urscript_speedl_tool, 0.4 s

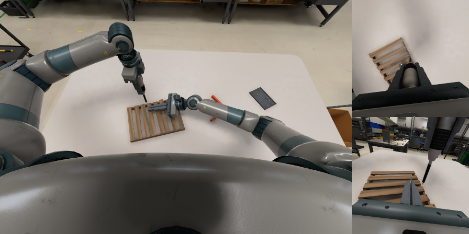R -146 649 350, -93 36 5, 5 0 100, 2. L -176 528 402, -1 100 0, 6 0 100, 36. Base. Camera 711, 0 91 42, 100 0 0

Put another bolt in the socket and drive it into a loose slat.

speedl(in_tool([0.000, 0.000, 0.000, 0.00, 0.00, 0.00]), a=5) # right
rq_move(246) # right
speedl(in_tool([-0.012, 0.001, 0.014, 0.00, 0.00, 0.00]), a=5) # left
rq_move(254) # left
set_base([0.000, 0.000, 0.000])
